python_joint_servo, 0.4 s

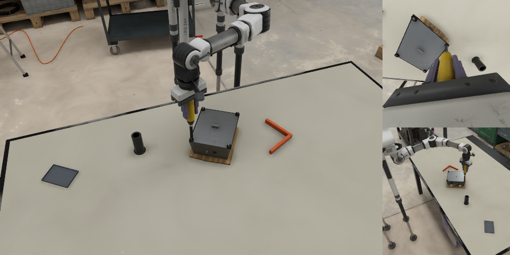R joints -3 101 91 68 80 94 94, 777 -326 232, 1 1 -100, 34 -94 -1, 30. Torso joints 639. Base. Camera 1526 -526 954, -67 18 -72, 30 95 -4
arm.servo_j([-0.056, 1.760, 1.580, 1.194, 1.402, 1.640, 1.648])
arm.gripper.move(0.030)
torso.move(0.639)
base.move(0.000, 0.000, 0.000)

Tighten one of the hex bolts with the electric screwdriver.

arm.servo_j([-0.039, 1.773, 1.571, 1.116, 1.390, 1.667, 1.705])
arm.gripper.move(0.020)
